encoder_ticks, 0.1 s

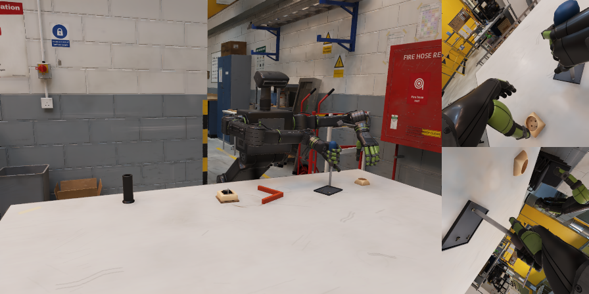R joints 89 4 -95 104 16 -87 6, 533 77 132, 85 -44 -28, 41 90 -16, 0, tips 66 96 79, 21 37 82, 5 29 70, -11 27 66, -27 39 74. L joints 100 67 -89 111 78 -66 32, 501 276 120, 0 1 -100, -97 26 0, 85, tips 15 3 125, 21 -97 125, 4 -97 125, -12 -98 122, -28 -97 106. Torso joints 251. Base. Camera 1661 -869 468, -92 34 -19, 34 94 1
3057,2098,972,3233,2225,1058,2118,0,66,96,79,21,37,82,5,29,70,-11,27,66,-27,39,74,3185,2809,1034,3307,2936,1301,2411,85,15,3,125,21,-97,125,4,-97,125,-12,-98,122,-28,-97,106,251,0,0,2048

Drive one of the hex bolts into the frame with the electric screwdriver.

3061,2099,972,3234,2225,1055,2115,0,65,96,80,21,36,77,6,31,65,-11,28,60,-27,40,72,3185,2809,1034,3307,2937,1301,2411,86,15,3,125,21,-97,125,4,-97,125,-12,-98,122,-28,-98,106,251,0,0,2048
